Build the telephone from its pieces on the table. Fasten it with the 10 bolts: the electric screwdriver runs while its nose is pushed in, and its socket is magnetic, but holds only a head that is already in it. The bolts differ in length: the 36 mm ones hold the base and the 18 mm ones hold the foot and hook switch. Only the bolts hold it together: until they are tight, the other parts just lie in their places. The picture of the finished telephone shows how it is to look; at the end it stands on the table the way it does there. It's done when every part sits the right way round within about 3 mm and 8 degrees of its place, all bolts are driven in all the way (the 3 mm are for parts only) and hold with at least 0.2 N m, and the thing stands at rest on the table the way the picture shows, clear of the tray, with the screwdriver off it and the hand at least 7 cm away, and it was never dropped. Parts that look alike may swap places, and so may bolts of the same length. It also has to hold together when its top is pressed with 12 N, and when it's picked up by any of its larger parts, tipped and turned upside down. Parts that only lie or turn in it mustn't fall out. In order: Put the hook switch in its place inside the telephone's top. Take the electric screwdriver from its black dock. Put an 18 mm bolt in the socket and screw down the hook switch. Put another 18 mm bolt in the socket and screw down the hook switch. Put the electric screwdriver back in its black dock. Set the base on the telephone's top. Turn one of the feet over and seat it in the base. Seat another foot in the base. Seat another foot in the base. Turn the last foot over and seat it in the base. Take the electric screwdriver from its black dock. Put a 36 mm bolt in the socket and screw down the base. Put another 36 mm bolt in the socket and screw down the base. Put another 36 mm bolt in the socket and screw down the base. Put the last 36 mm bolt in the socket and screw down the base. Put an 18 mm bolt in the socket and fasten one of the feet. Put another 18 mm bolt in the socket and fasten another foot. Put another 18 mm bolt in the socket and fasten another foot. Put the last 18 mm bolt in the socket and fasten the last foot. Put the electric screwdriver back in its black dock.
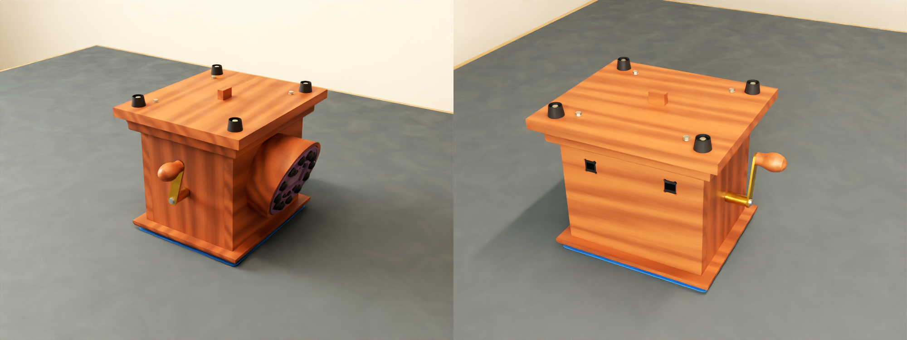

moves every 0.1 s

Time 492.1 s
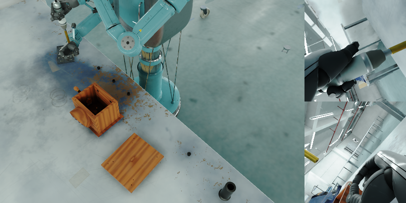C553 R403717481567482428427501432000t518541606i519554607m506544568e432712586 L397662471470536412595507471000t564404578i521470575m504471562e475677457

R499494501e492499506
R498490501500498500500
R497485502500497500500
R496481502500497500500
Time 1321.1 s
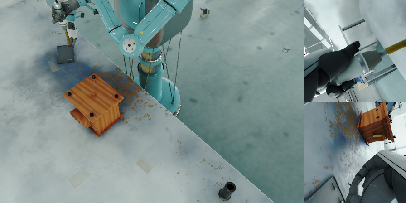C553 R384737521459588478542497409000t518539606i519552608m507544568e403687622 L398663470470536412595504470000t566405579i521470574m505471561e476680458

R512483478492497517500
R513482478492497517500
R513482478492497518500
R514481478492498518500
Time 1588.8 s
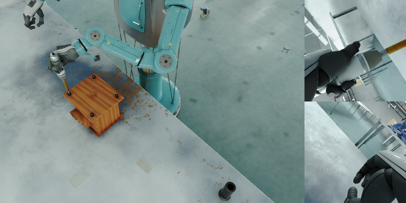C553 R355698510490599487441483421003t518534607i518560608m506543574e388683602 L405677410471537412596504471000t566405579i521470574m505470560e509682438

L500501500
L500501500
L500502501
L500503501
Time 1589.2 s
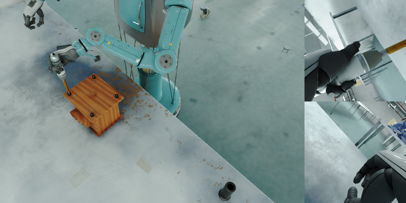C553 R355698510490599487441483421003t518534607i518560608m506543574e388683602 L405677410471537412596504471000t566405579i521470574m505470560e509682438

L500499500
hold
hold
hold
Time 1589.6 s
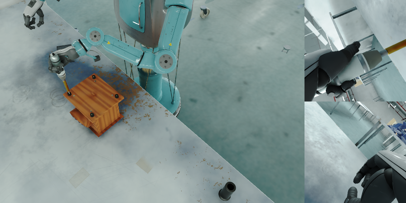C553 R355699510490599487441483421003t518534607i518560608m506543574e388683602 L405677410471537412596504471000t566405579i521470574m505470560e509682438

hold
hold
hold
hold
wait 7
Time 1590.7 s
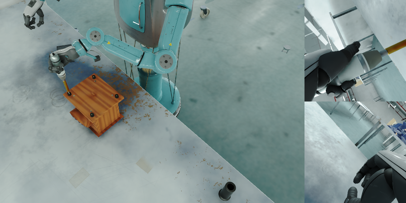C553 R355698510490599487441483421003t518534607i518560608m506543574e388683602 L405677410471537412596504471000t566405579i521470574m505470560e509682438

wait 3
L500500500
hold
L500501500
L500502500
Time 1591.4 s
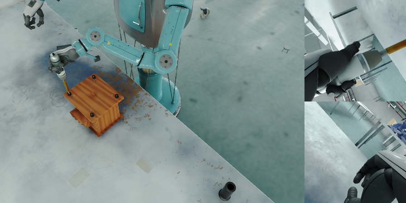C553 R355698510490599487441483421003t518534607i518560608m506543574e388683602 L405677410471537412596504471000t566405579i521470574m505470560e509682438

L500503501
L500500500
hold
hold
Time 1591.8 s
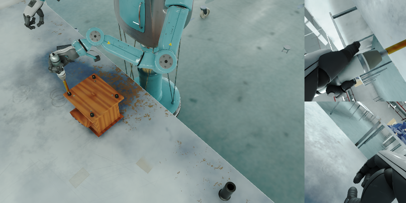C553 R355698510490599487441483421003t518534607i518560608m506543574e388683602 L405677410471537412596504471000t566405579i521470574m505470560e509682438

hold
hold
hold
hold
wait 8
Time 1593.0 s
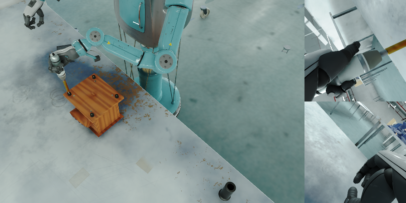C553 R355698510490599487441483421003t518534607i518560608m506543574e388683602 L405677410471537412596504471000t566405579i521470574m505470560e509682438

hold
hold
L501499500
L501498500
L500497500
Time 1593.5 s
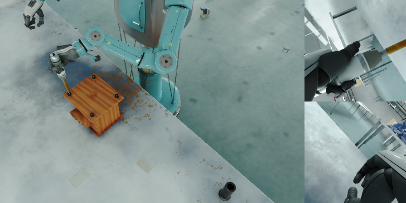C553 R355698510490599487441483421003t518534607i518560608m506543574e388683602 L406677410471537412596504471000t566405579i521470574m505470560e509682438

L500496500
hold
hold
hold
hold
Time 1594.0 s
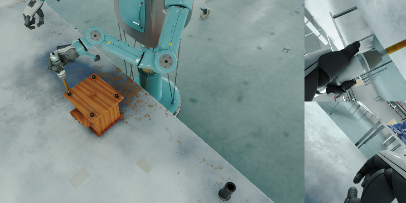C553 R355698510490599487441483421003t518534607i518560608m506543574e388683602 L405676409471537412596504471000t566405579i521470574m505470560e509682437

hold
hold
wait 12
L500500500
hold
